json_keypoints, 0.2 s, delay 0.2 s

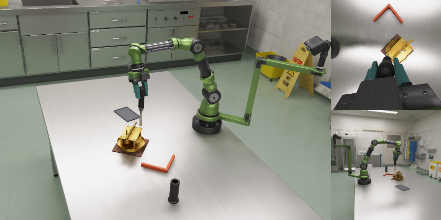R 310 -281 283, 12 25 -96, 89 -46 -1, 38. Camera 1715 333 1079, -82 -28 -50, -36 93 7
{"arm": {"points": [295.2, -311.1, 398.6, 284.5, -267.7, 283.6, 335.7, -294.3, 283.3]}}

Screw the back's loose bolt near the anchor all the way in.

{"arm": {"points": [296.4, -310.8, 396.4, 302.5, -276.1, 281.2, 320.2, -285.3, 281.1]}}
